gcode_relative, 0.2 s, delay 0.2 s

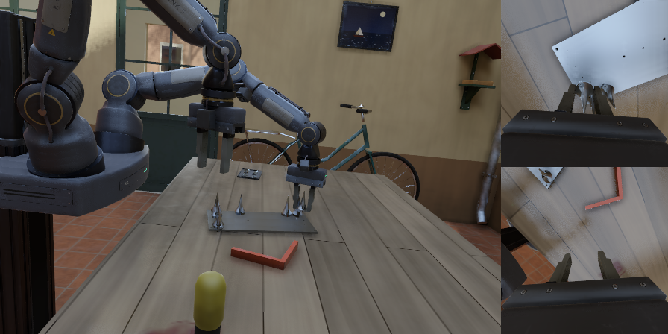R 410 -217 236, 0 0 -100, 88 -47 0, 48. L 647 120 53, 0 0 -100, -95 32 0, 32. Base. Camera 509 -964 415, -3 97 -23, 99 5 9

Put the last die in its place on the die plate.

T1 G91 G1 X0.0 Y-0.5 Z0.3
T2 G91 G1 X0.4 Y0.4 Z-0.2 A0.0 B0.0 C0.0 S22.3
